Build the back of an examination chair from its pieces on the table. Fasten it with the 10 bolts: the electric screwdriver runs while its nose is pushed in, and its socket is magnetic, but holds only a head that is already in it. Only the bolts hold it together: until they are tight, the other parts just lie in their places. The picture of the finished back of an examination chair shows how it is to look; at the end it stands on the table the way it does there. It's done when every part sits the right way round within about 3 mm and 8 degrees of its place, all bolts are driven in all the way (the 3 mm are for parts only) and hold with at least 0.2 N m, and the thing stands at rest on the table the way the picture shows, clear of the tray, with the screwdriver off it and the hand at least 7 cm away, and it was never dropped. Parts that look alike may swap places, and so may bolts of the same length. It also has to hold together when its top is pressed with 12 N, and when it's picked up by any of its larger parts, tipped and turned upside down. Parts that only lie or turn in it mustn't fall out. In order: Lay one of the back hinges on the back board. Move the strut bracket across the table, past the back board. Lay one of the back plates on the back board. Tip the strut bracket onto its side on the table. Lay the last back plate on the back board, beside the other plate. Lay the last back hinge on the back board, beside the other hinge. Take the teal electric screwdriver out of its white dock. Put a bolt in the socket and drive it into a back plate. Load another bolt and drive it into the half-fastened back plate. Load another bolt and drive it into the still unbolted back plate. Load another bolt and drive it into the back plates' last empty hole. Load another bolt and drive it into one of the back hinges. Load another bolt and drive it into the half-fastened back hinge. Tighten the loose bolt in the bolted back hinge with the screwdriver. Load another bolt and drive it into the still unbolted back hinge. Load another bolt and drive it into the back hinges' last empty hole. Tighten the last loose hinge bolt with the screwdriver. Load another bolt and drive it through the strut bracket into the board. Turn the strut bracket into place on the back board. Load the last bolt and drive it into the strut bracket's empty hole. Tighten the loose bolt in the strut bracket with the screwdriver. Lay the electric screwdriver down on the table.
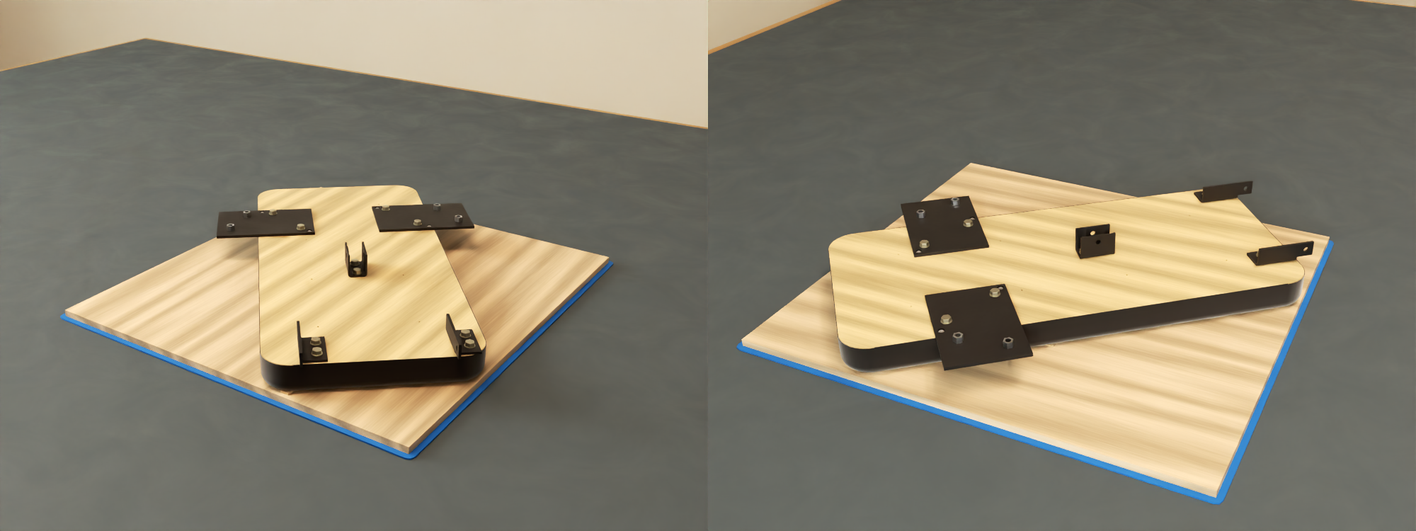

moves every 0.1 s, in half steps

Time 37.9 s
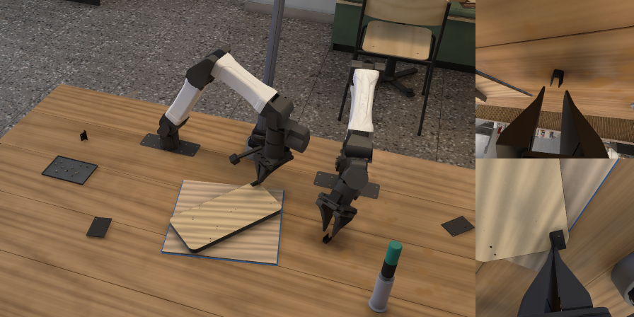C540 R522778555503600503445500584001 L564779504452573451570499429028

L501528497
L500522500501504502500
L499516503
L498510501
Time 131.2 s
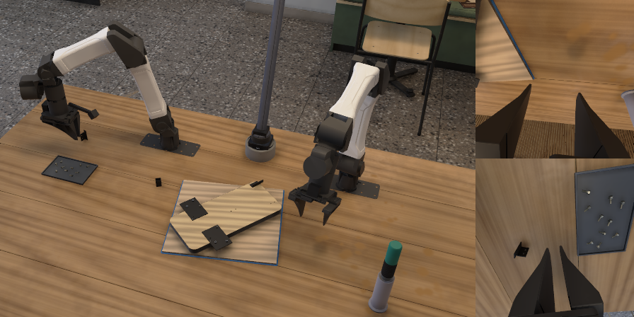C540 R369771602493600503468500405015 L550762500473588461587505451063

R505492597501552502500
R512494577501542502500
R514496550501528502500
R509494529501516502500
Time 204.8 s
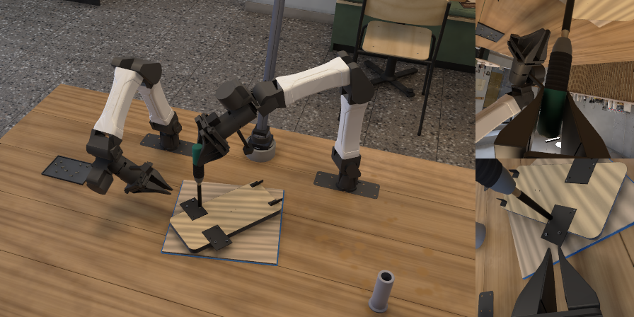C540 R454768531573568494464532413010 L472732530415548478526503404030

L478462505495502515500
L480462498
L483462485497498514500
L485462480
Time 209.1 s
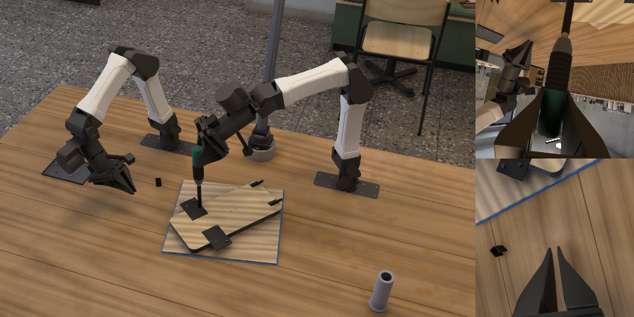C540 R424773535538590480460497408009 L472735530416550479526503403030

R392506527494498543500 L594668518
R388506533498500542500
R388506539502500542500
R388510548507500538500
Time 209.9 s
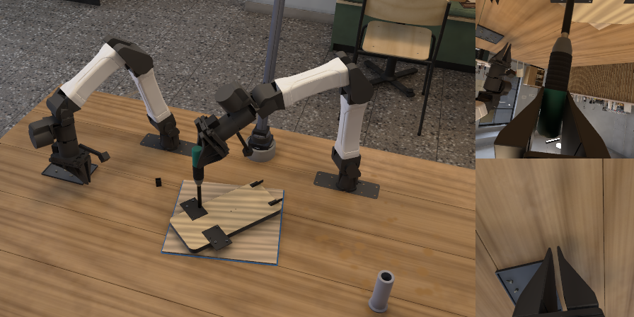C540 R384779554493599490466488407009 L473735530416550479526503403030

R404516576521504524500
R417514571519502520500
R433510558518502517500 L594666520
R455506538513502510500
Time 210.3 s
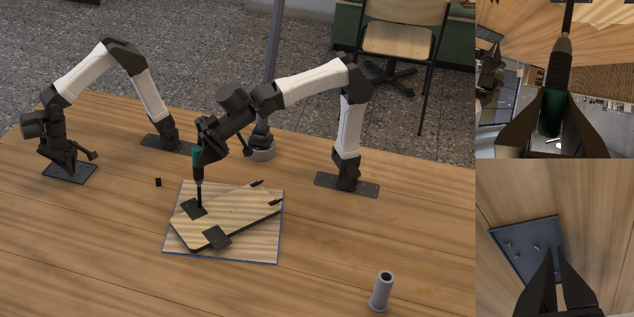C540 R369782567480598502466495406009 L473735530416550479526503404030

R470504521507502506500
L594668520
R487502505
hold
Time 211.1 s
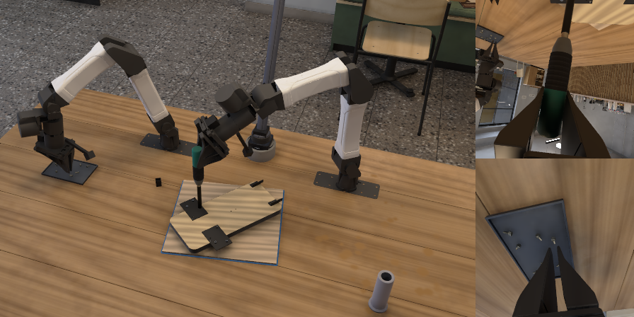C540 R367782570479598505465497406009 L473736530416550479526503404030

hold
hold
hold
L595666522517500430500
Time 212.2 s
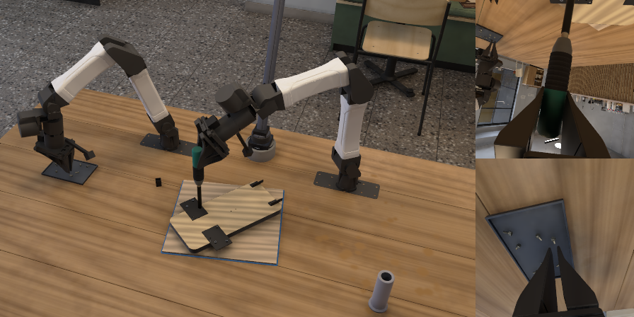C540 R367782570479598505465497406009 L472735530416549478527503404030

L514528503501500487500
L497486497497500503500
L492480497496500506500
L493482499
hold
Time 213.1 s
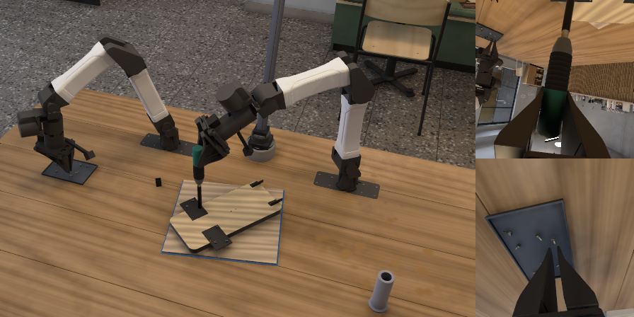C540 R367782570479598505465497406009 L472733530415548478527503404030

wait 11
R491504504 L490480497497500508500
R496512506503500501500 L488464496496500510500
R499520507504498500500 L483444496495500515500
R501530508 L487416499495500519500
R501534508 L489386509495498524500
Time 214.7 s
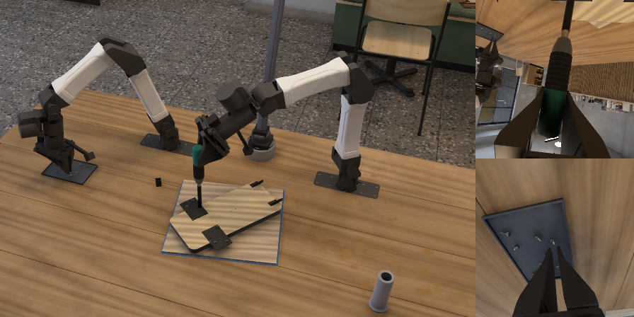C540 R366783570478597505466497406009 L472731530415547478527503404030

R503530507 L489366522492492538500
R500522506 L496358538493486551500
R500516506 L510348552496482564500
L521352552499480567500
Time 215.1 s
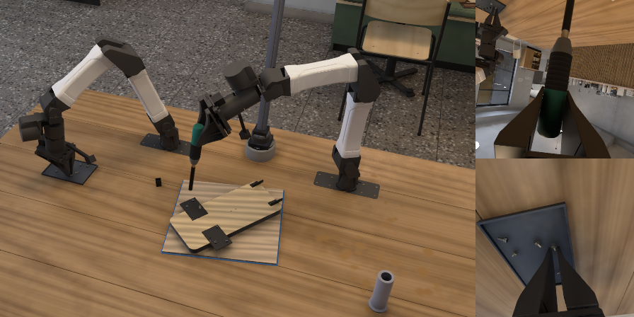C540 R367786570478597505465497406009 L472716536410531470534506406030

L521378537501484556500
L515408520502490542500
L506432510
hold
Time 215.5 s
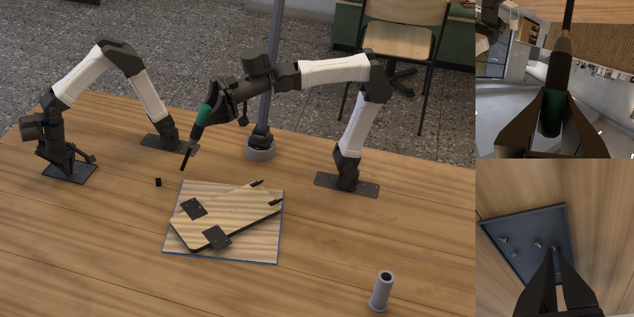C540 R367786570478597505465497406009 L475707542408516463539513409030

L503440501499498524500
hold
hold
hold
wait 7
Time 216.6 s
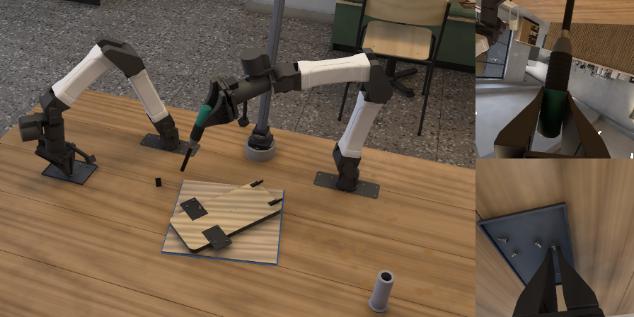C540 R367786570478597505465497406009 L475708542408517463539513409030

R500514506504500498491
hold
hold
hold
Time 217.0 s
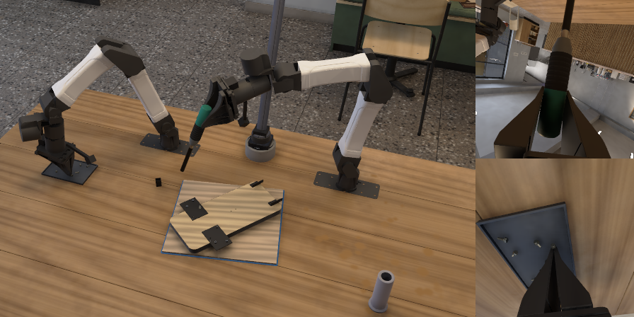C540 R366786570478597505465497406001 L475708542408517463539513409030

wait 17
R502506504502500499500 L502438499
R502482495498500501500 L498442496498498522500
R508458484494500500500 L495450493498498520500
R522450469488500498500 L491460495
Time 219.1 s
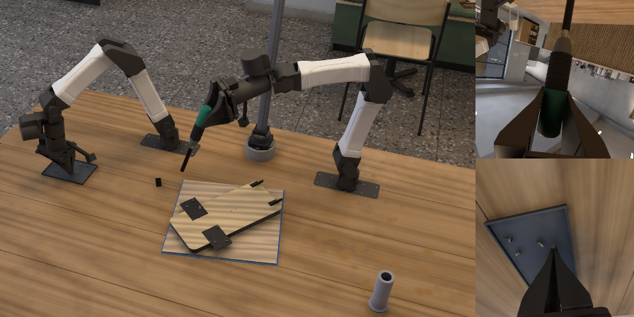C540 R369783569480598504465497406001 L475708541409517463539513409030

R536456451482498499500 L487470495499498518500
R550468428472498496500 L484476493
R567480416467498492500 L483476494
R586486415466498486500 L484478493
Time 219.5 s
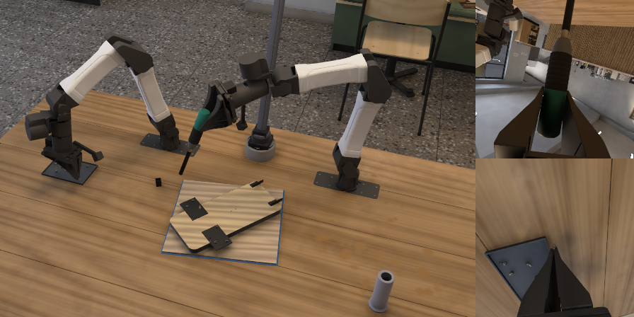C540 R379779555485598486466482408001 L474712541409517463539513409030

R596486422467498483500 L484474493
R601482429468498481500 L486468493
R605480434469496478500
R604480438470496475500
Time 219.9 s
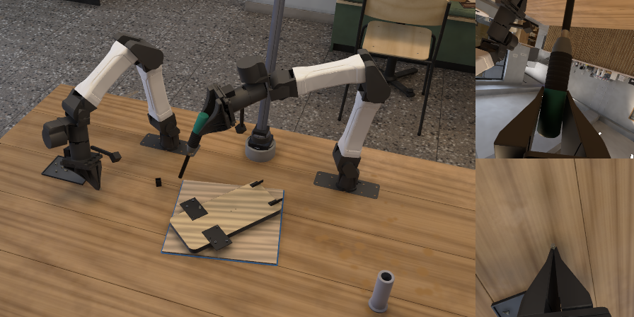C540 R399776542500595468464470412001 L473714541409517463540513409030

R606480446472496473500 L490456496
R608476458475494469500
R610472468476494469500
R611470474478494468500
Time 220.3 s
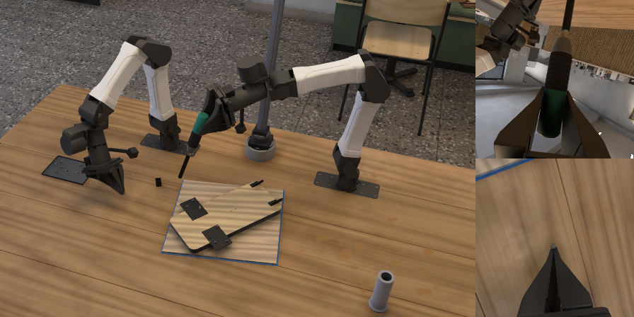C540 R420773534521586454460465415001 L473714541409517463540513409030

R612470483482492466500
R609470492484490466500
R608470501486490465500
R606468511489490463500
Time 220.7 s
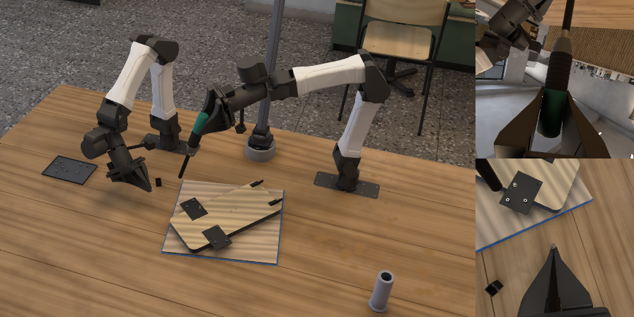C540 R442767533543574449457468416001 L473714541409517463540513409030

R602468517492488464500
R586472519495488467500
R566476519496490474500
R542482513497494482500
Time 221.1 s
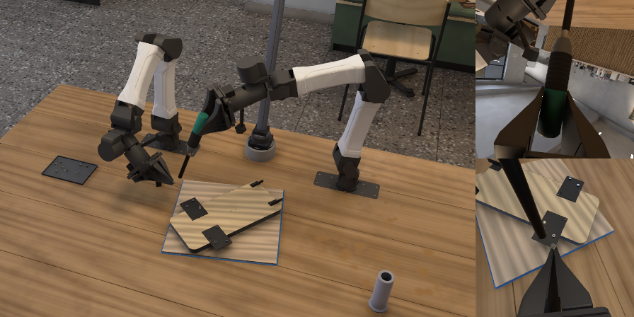C540 R457763536561563452457475413001 L473714541409517463540513409030

R525488507495496489500
hold
hold
R505496502
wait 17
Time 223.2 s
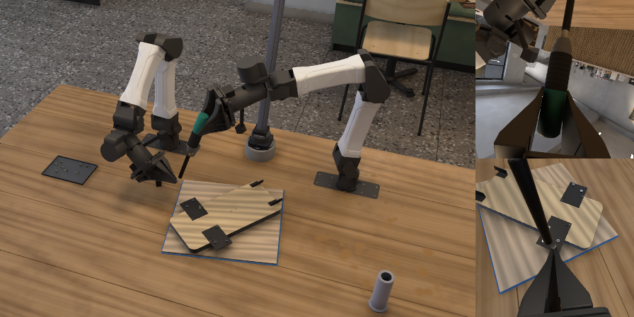C540 R458762537563561452457476413001 L473714541409517463540513409030

R508496503496496502500 L488456496
R511496506493490505500 L488456496499500518500
R510498504493490505500 L488458496
R505496502 L487458499498500516500
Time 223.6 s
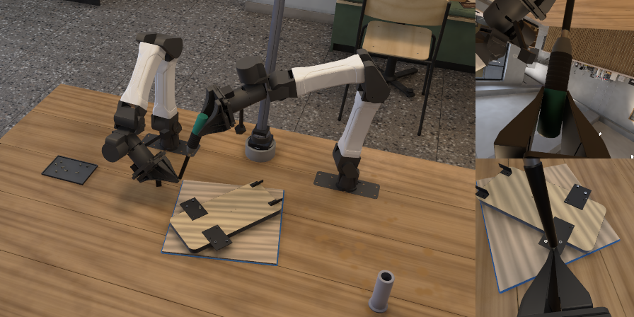C540 R460763538564561453461473412001 L473715541409518463539512409030

R506488500495496498500 L490472497498500512500
R507478497491494495500 L494492496500500504500
R509476496491494493500 L495498498501500502500
L495500498
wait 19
R507476497 L495498498
R503480497495498493500 L493492499500500504500
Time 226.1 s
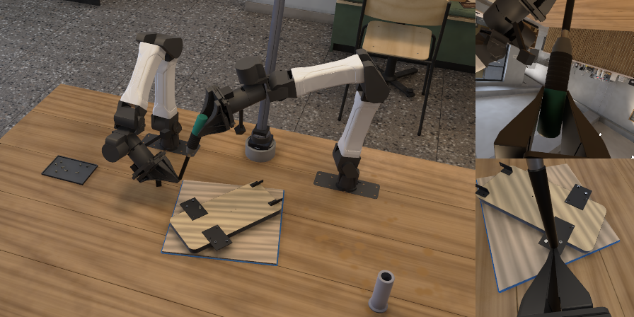C540 R459763538563561453462472412001 L473715541409518463539512409030

R498484496498502494500 L490484497499500507500
R498490494498502496500 L488476498500500511500
R496492495498502496500 L488472498
R498488494496500495500 L490480497499500509500
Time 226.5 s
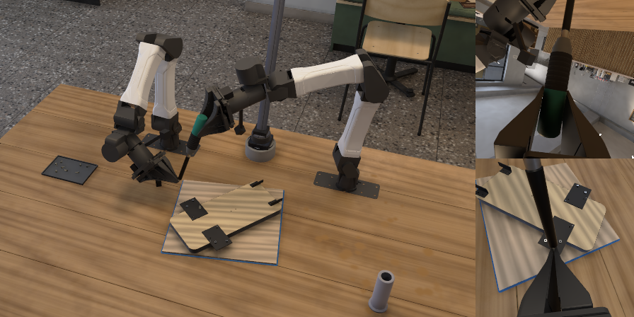C540 R459763538563562452460473412001 L472715541409518463539512409030

R502482495495500493500 L493492499500500504500
R504476494493498492500 L495504498500500500500
R507470495489496489500 L497522499501500493500
R515452494484494483500 L504560500502502480500
R519436494480490478500 L511590500502502467500
R519434492482486477500 L515592500499506466500
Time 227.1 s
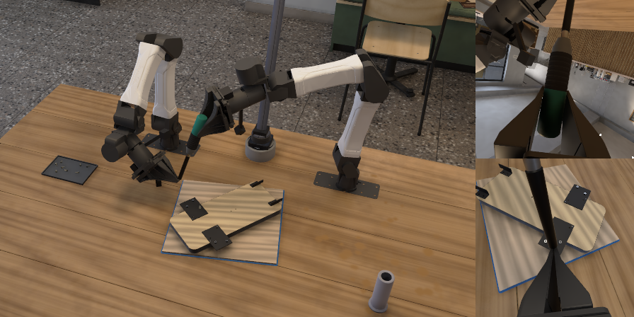C540 R459762538564561453461473412001 L472716541409519464539512409030

R518438491485480478500 L517588500496512469500
R519442488492472480500 L518586497493524468500
R521448489499464481500 L519588499491532467500
R525448492502462480500 L520588501489536468500
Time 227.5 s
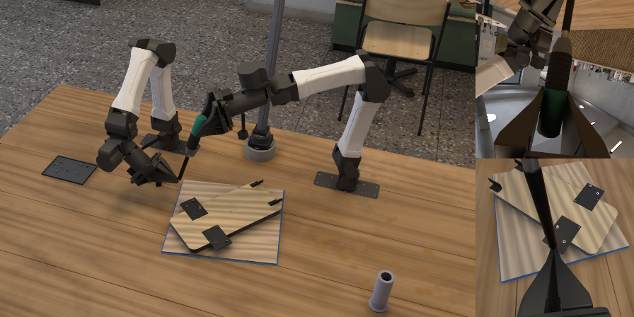C540 R459763538570565469477480405001 L472716541404518478523505403030

R526448494504462479500 L520590501489538468500
R526448496506464478500 L516590498491538467500
R526448496510468477500 L514592497495534465500
R526448496508478477500 L512592497497526467500
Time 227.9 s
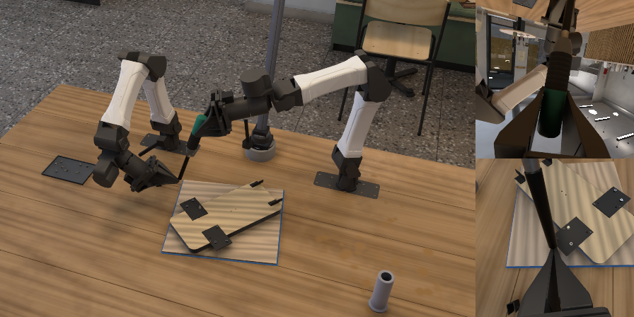C540 R460763538573568493501488401001 L473716541402518500499494400030

R524452496506488478500 L509580496499514470500
R514470498503494486500 L504530498499506487500
R509486501501496493500 L497490499498502501500
R509490501502498495500 L498486501497502503500
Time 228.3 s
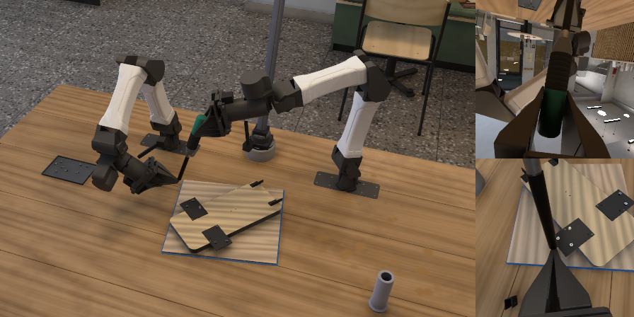C540 R460764537573568496506488401000 L473715542401517504494491401030

R509490501502500495500 L497486499
hold
hold
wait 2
R506492500502500495514 L497482499498502505500
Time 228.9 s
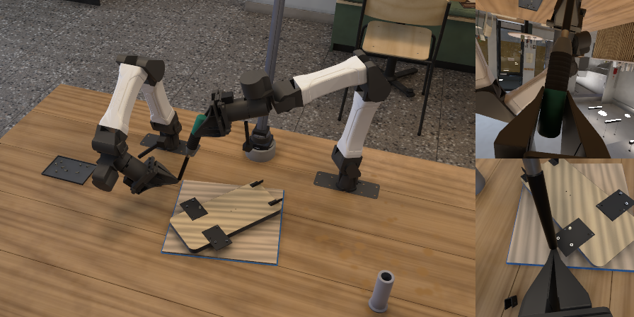C540 R460764537573569497506488401002 L473715541402517504494491401030

R504498500502498499510 L496464500496502510500
R500504500501498502500 L496446500494502517500
R493508499 L502428499493502520500
R486510497501500502500 L508414503492502523500
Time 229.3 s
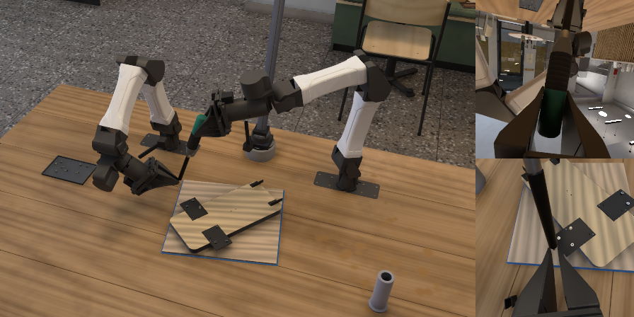C540 R459764537572569497507488401010 L473715541402517504494491401030

R481514497 L510404504493502525500
R480514498 L510398504
R486512497
L505410502
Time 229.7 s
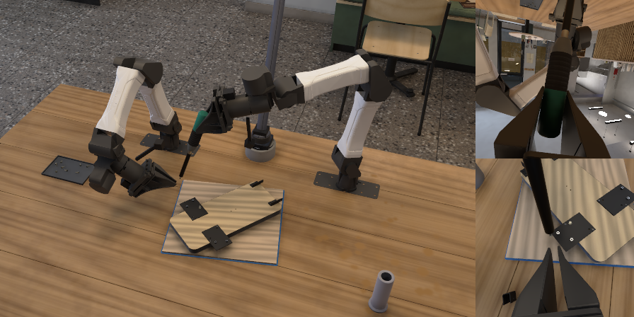C540 R457766537572569497506489401010 L474712542402517504494491401030

hold
hold
L505418502
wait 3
R492504490504504498500 L500428496494500522500
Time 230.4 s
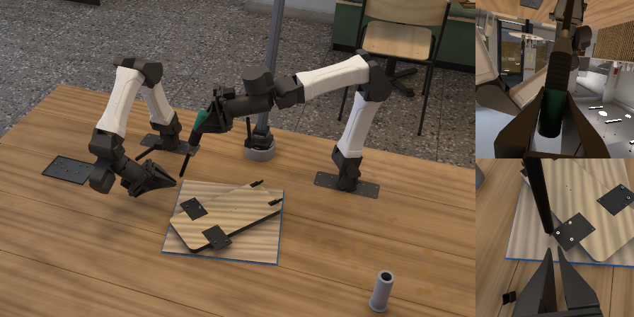C540 R457766537572569497506489401010 L474712542402517504494491401030

R490504476507514495500 L492442486496496517500
R480508452518530491500 L481456469501486508500
R468512427528548484500 L467470446508476499500
R460516419530550483500 L464490426513466490500
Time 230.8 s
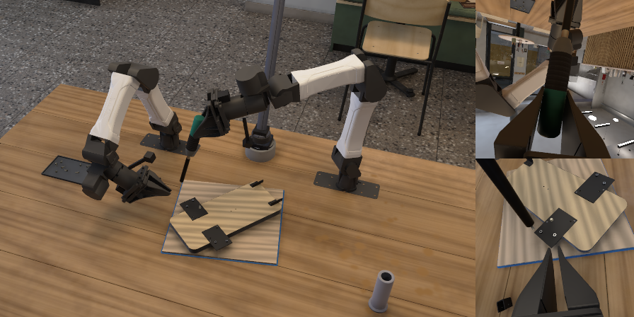C540 R453768528575565489483503401010 L471714535403525495504496400030

R466512438523538486500 L466506412516456485500
R478506462513522490500 L474508415512456487500
L480498430508464493500
R494502490501506497500 L484490450504476498500
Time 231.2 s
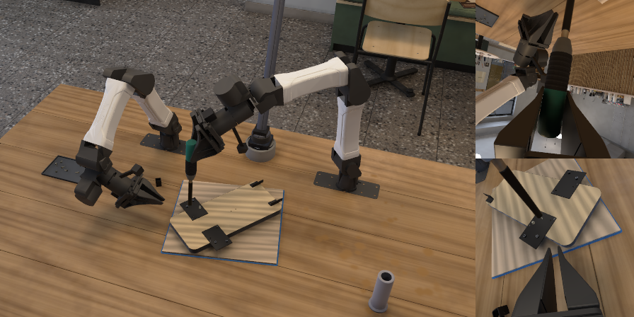C540 R450769522577562485471513405010 L469725522414544475529503404030

L483488470499486507500
L487482484
L491470489494496517500
L493466492495498519500
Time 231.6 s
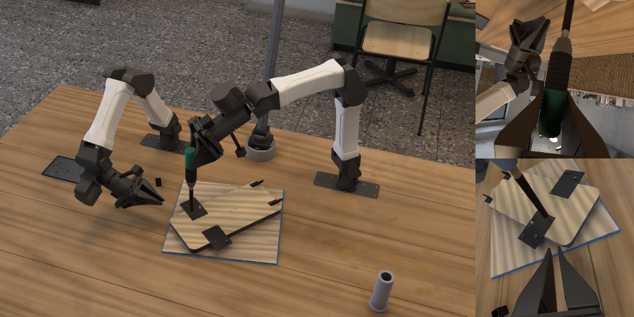C540 R449769522576563485471513405010 L468728520415545472532502405030

hold
L493450494
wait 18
L489442494492500518500
L487446495
L489446494492500518500
L488444492492500518500
hold
hold
hold
hold
hold
hold
hold
hold
hold
hold
hold
hold
hold
hold
L487450495
L484458493493500516500
L483464490495500515500
L481466490
L481466490495500513500
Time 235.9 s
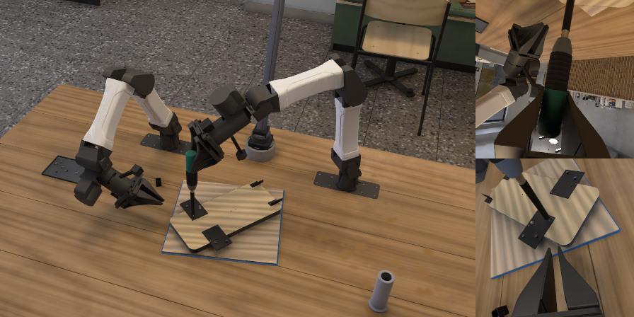C540 R449769522576563485471513405010 L469731520416546473532503405030

L482466483495498513500
L482464488
L478460500495502515500
L476458505493504516500
L479460502
L481460497
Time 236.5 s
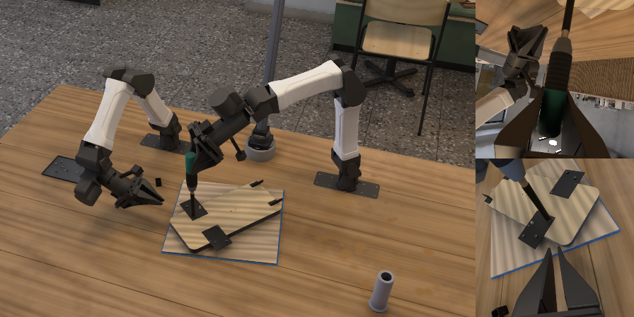C540 R449769522576563485471513405010 L468732520416547473532502405030

L486462486495498515500
L486462482
L485462484
L483462490
L479462502493502514500
L477464507
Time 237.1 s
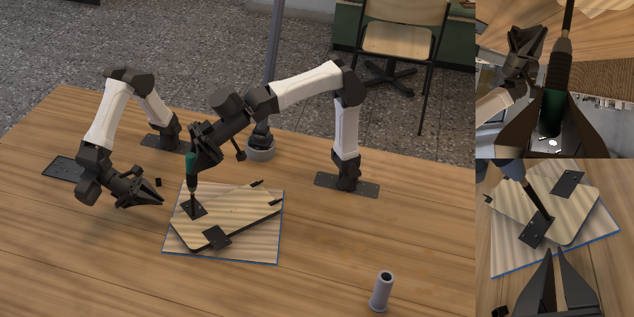C540 R449769522576563485471513405010 L468732520416547473532503405030

L477464503495502513500
L481464495
L484464483495498515500
L486462482495498515500
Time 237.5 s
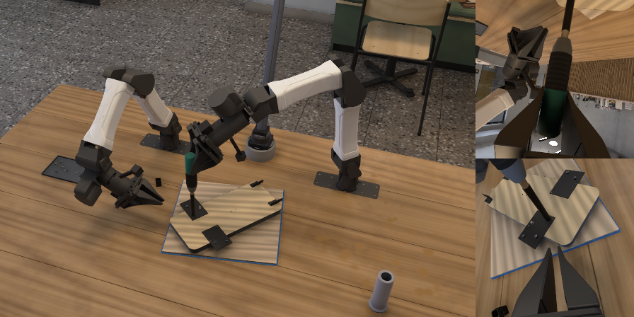C540 R449769522576563485471513405010 L468732520416547472532502405030

L484462483
L482464488
L481462495495500513500
L478462500
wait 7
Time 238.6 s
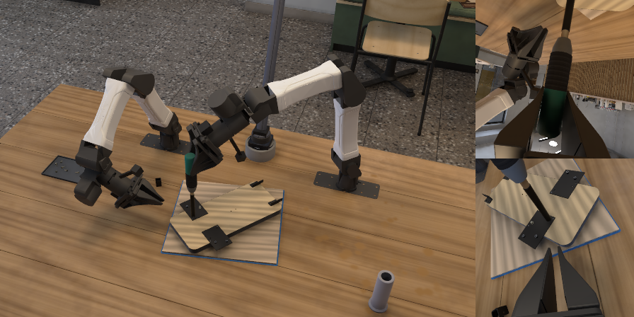C540 R449769522576563485471513405010 L468732520416548473532502405030

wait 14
R495500498498502501503 L493488499498500505500
R492498501496500506500 L516542507505500485500
R480498508491498515497 L543598515512500465500
R461494516486500523500 L574654522520500442500
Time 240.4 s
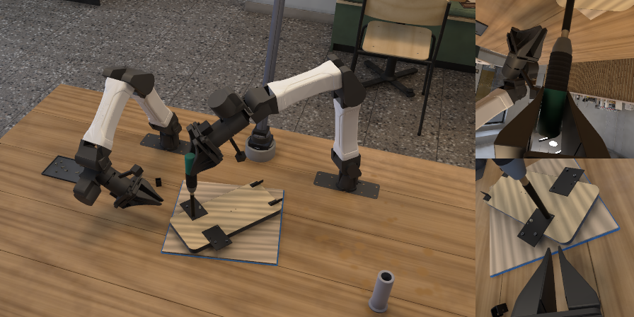C540 R448770522574565484471510405007 L468733520417548473532503405030

R440492522481500532500 L591682528523500430500
R423496529478500541500 L594680529523500428500
R413502535478500548500 L592678529
R408506540484502550500 L593678527523498430500
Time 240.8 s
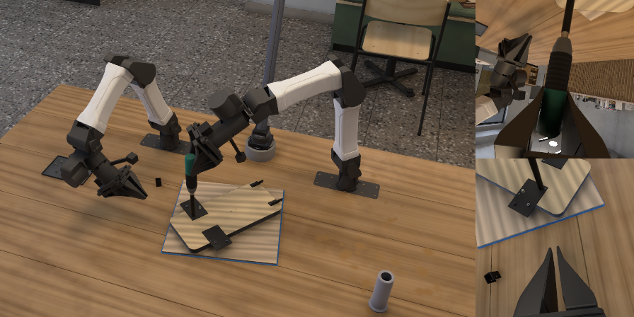C540 R434769527557578475470491405007 L469735521417549474531503405030

R406508540488502550500 L593676527
R403510544494502548500
R399512550498502548500
R395514556502502547500
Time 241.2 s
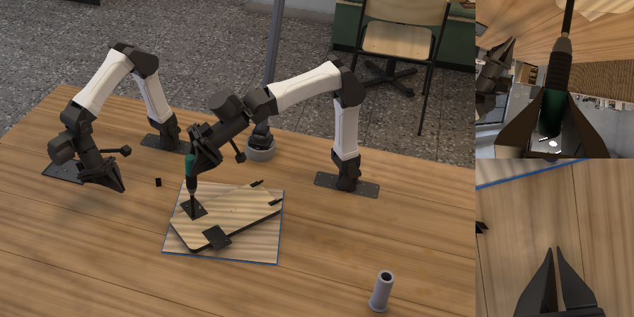C540 R415771536530591471474478406007 L469735521417549474532503405030

R396516562505502545500
R398516568511504543500
R403518574516504539500 L592676529
R403522580521504535500
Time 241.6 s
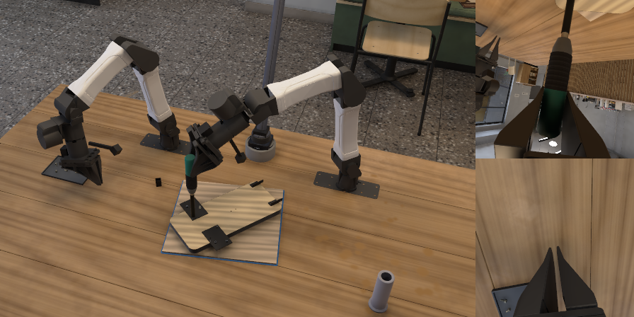C540 R395775548503597477478478405007 L468735521417549474531503405030

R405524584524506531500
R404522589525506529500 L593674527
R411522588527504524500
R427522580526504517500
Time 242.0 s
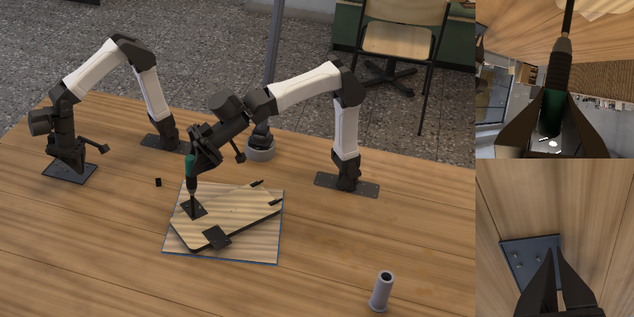C540 R377779565483598493478489403007 L469735521417549474532503405030

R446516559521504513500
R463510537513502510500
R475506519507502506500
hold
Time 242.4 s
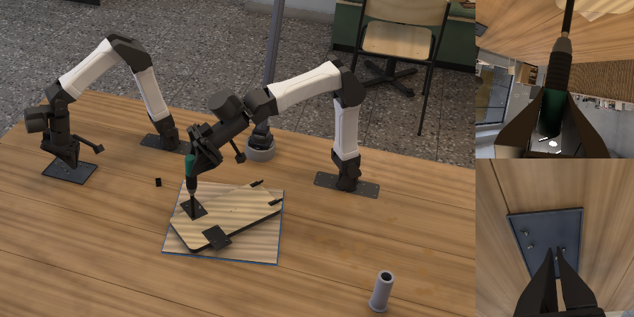C540 R371781573478597503477497403007 L469735521417549474532503405030

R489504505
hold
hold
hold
